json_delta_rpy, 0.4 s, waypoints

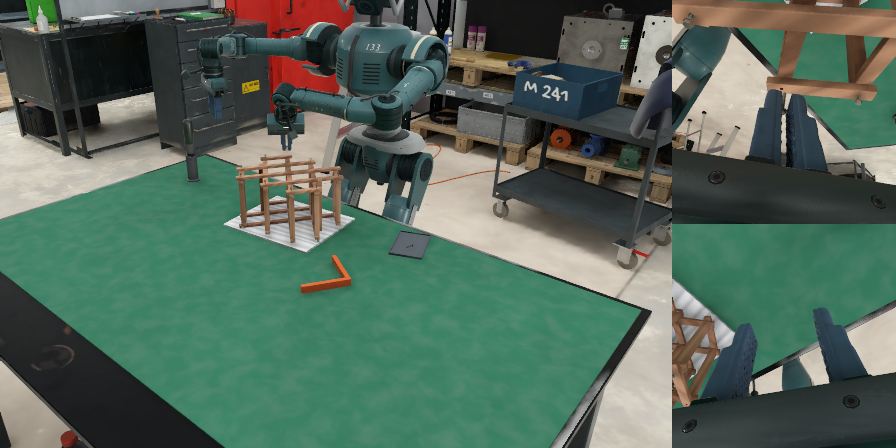R 441 -339 280, 1 0 -100, -35 -94 0, 46. L 388 -67 215, -34 -33 -88, 70 -71 0, 6. Base. Camera 1646 1191 821, -69 -58 -44, -64 76 1

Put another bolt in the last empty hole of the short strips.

{"left": {"position": {"x": -5.3, "y": -5.7, "z": -6.1}, "grip": 0.00}, "base": {"forward": 0.0, "left": 0.2, "turn_left": 0.0}}
